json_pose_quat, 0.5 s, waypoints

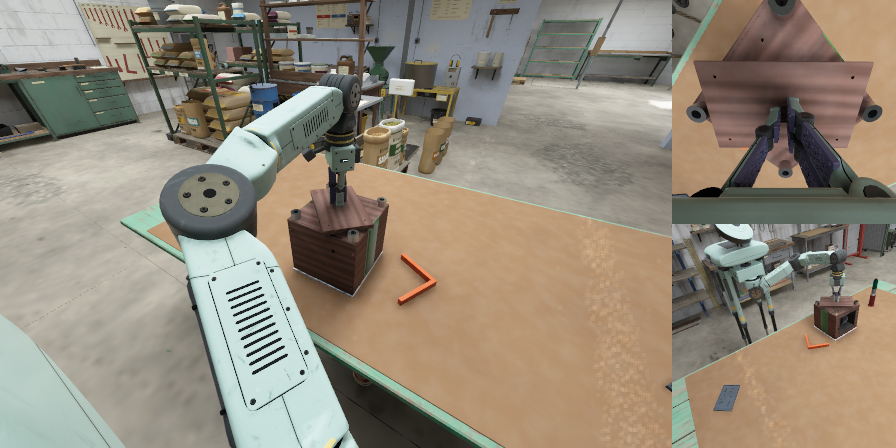R 718 332 227, 0 0 -100, 71 70 0, 7. Base. Head 31 37. Camera 231 45 566, 69 42 -60, 52 -86 0
{"arm": {"position": [0.718, 0.332, 0.227], "rotation": [0.000, -0.388, -0.922, 0.000], "gripper": 0.007}, "base": [0.000, 0.000, 0.000], "head": [0.545, 0.639]}

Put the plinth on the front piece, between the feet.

{"arm": {"position": [0.718, 0.331, 0.215], "gripper": 0.000}, "head": [0.545, 0.641]}
